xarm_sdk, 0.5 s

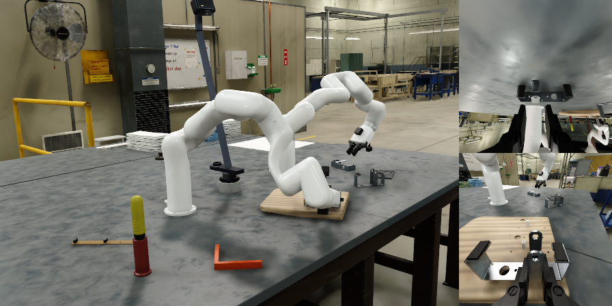R 547 -44 75, -41 85 -33, 90 44 0, 18. L 184 755 84, -21 -67 -71, 96 -26 -4, 29. Camera 1361 -1286 538, -71 68 -19, 69 72 -4
right.set_servo_cartesian([547.1, -44.1, 75.3, 179.2, -70.6, 116.8])
right.set_gripper_position(170)
left.set_servo_cartesian([183.9, 754.6, 84.2, -177.1, 44.6, 77.0])
left.set_gripper_position(272)

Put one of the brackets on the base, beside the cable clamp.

right.set_servo_cartesian([548.6, -44.5, 69.2, 179.2, -70.6, 116.8])
right.set_gripper_position(0)
left.set_servo_cartesian([183.8, 754.7, 84.2, -177.0, 44.6, 77.0])
